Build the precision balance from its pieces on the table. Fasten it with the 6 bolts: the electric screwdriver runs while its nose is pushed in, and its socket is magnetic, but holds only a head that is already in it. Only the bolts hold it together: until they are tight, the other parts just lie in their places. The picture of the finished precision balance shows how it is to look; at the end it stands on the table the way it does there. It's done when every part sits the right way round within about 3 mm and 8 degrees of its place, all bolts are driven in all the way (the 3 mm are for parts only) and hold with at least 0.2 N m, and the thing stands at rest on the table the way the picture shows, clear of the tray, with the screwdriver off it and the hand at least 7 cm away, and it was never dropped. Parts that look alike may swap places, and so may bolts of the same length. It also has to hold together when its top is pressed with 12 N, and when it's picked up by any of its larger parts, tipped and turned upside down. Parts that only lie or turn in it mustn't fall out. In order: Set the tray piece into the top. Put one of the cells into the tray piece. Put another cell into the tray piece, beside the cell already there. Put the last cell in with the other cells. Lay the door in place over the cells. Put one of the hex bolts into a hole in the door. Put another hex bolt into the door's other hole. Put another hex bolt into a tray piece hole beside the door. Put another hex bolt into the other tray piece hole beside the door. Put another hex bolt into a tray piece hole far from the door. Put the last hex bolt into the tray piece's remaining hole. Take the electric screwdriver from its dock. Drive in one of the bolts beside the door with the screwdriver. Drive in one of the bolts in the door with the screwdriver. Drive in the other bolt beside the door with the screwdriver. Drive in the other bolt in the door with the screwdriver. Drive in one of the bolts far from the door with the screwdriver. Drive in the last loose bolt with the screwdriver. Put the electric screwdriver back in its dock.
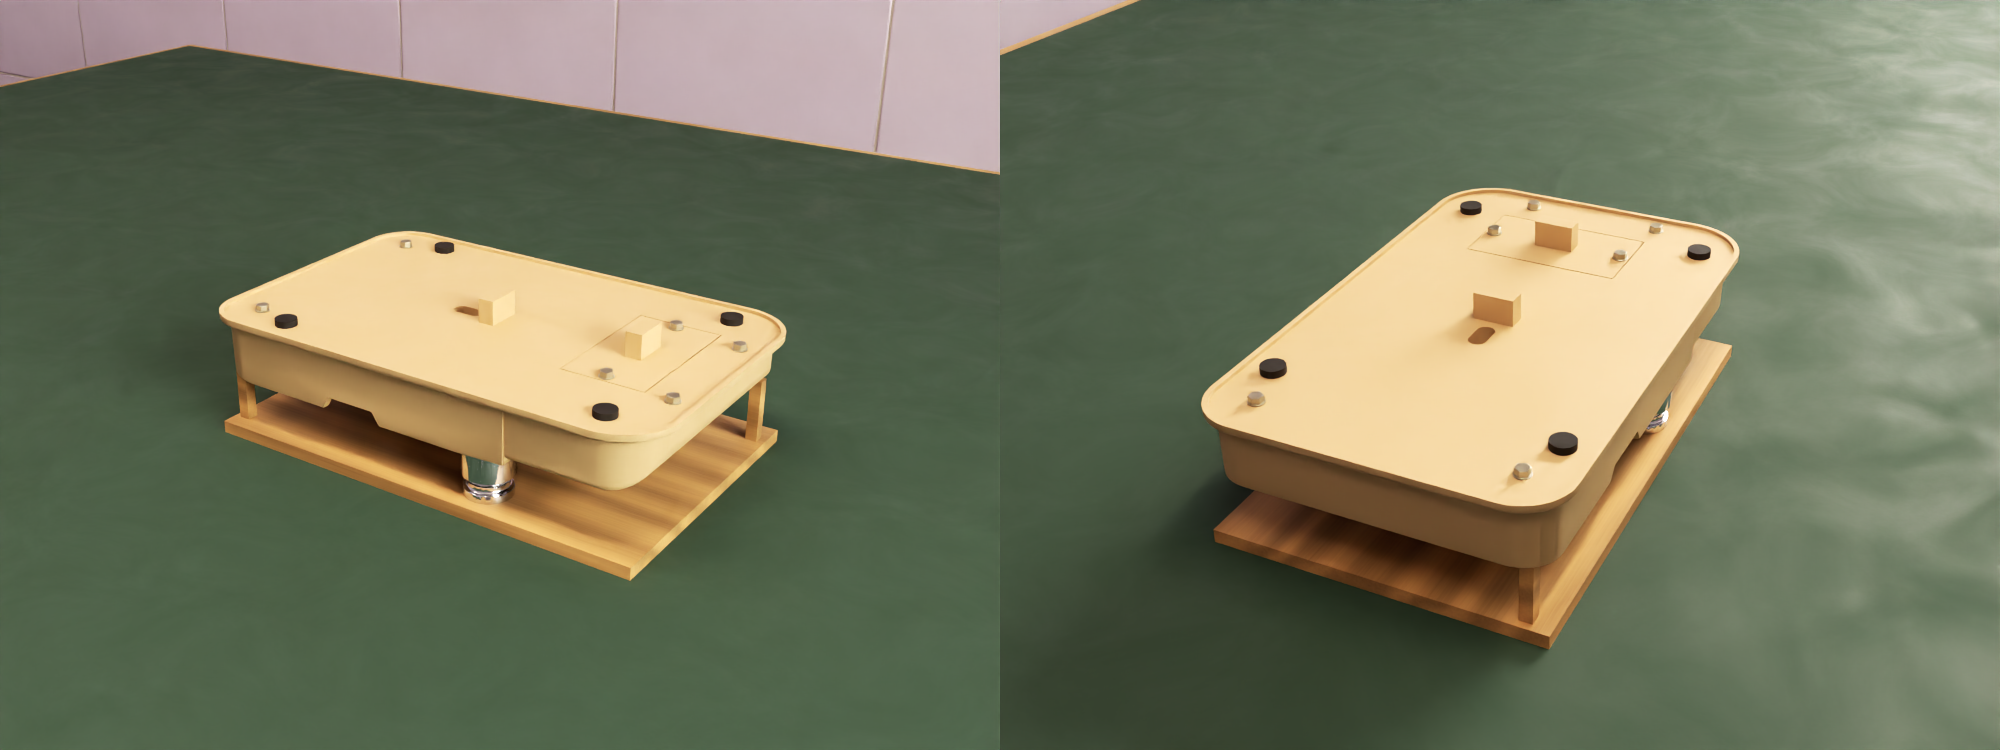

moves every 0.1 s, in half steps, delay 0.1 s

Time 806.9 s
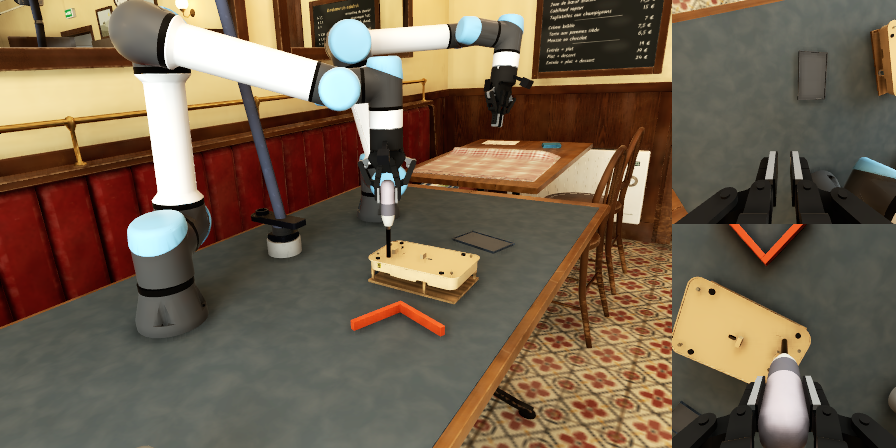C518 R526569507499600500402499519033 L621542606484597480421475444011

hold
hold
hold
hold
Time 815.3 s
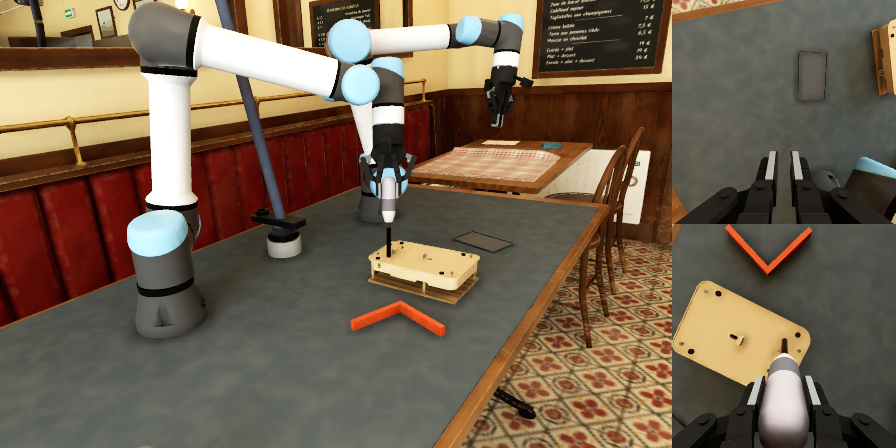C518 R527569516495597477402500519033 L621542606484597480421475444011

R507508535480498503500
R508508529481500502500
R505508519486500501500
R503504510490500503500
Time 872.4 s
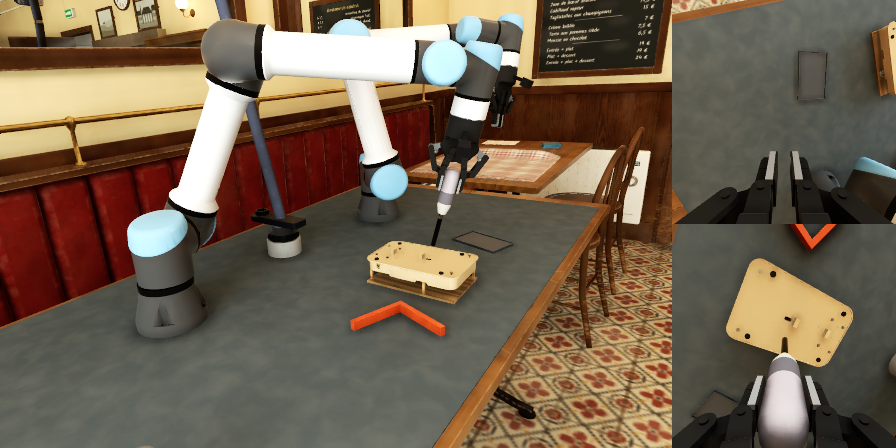C518 R563564504483598509403482518033 L621542606484597480421475444011

R540494474488500479500
R522500486493500488500
R511500494
hold
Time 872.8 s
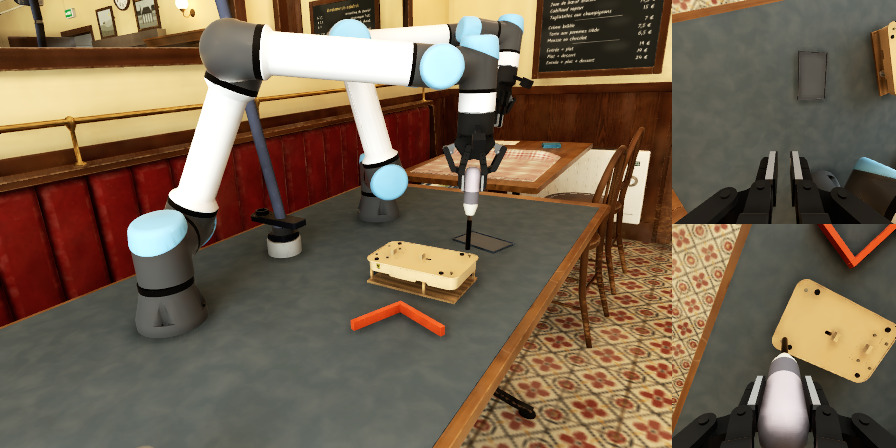C518 R572562498499600501402498519033 L621542606484597480421475444011

hold
hold
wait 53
R500500500499500498500
R499504506500500497500
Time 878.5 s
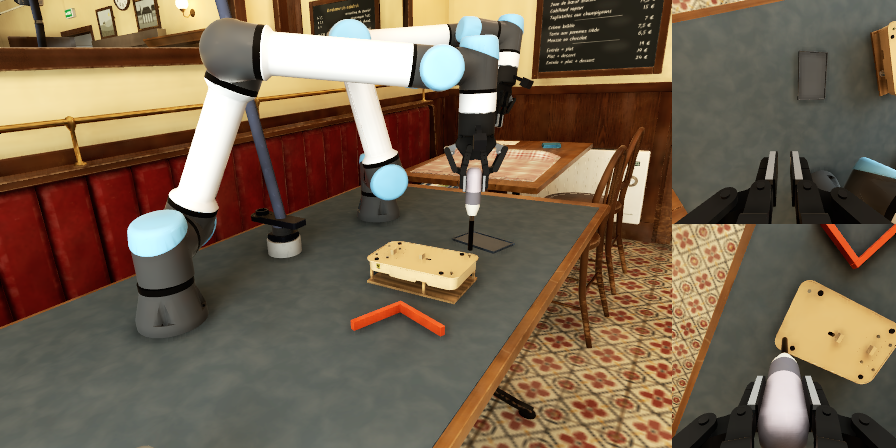C518 R573563497499600501402499519033 L621542606484597480421475444011

R500510513
R501514512
R502514509
R501510504502500499500
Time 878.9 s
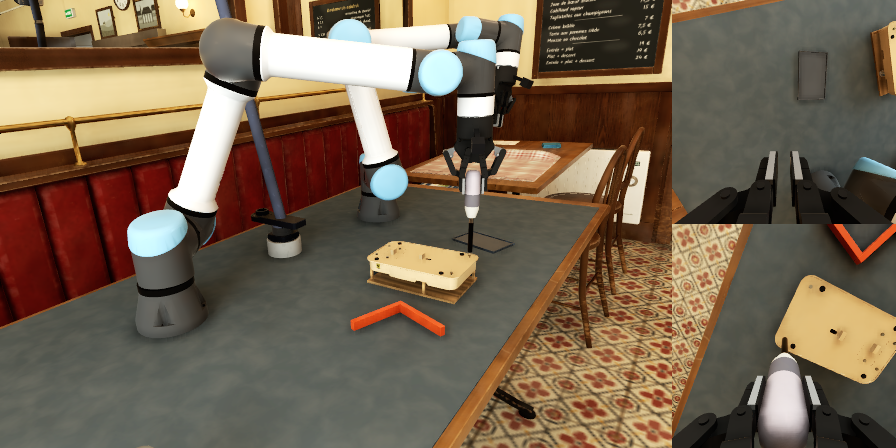C518 R573565499500600501402500519033 L621542606484597480421475444011

R500506503
hold
R500500500
hold
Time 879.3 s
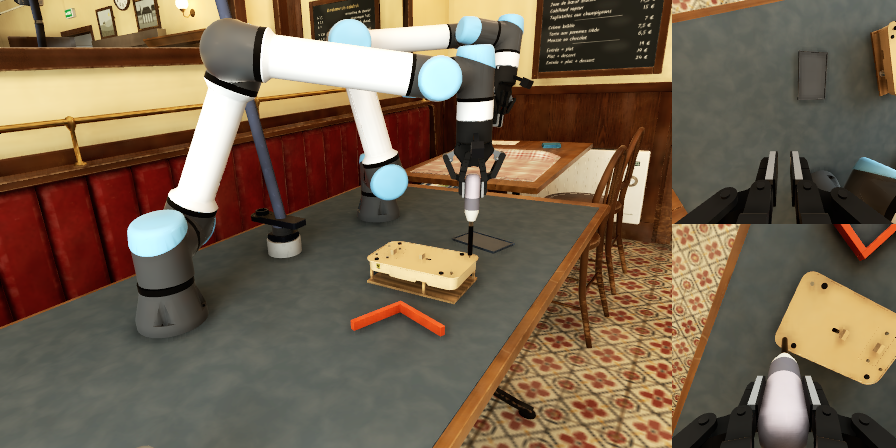C518 R573567500501600501402501519033 L621542606484597480421475444011

hold
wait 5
R500504500
R500508500
R500512500
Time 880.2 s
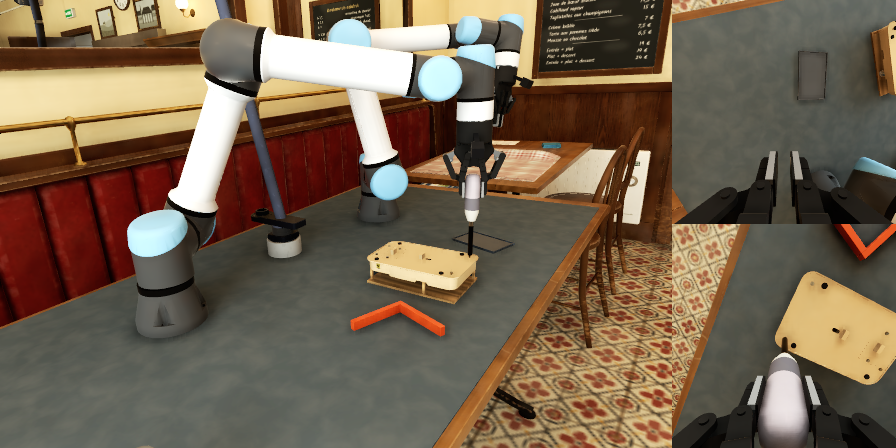C518 R573567500501600501402500519033 L621542606484597480421475444011

hold
R500510500
hold
R498510501
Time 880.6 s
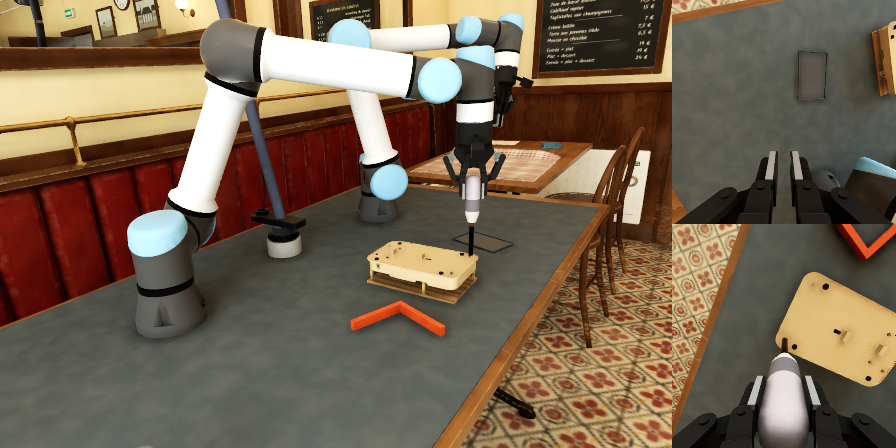C518 R573568500501600500402501519033 L621542606484597480421475444011

R500510503
hold
R500510500
R500510500
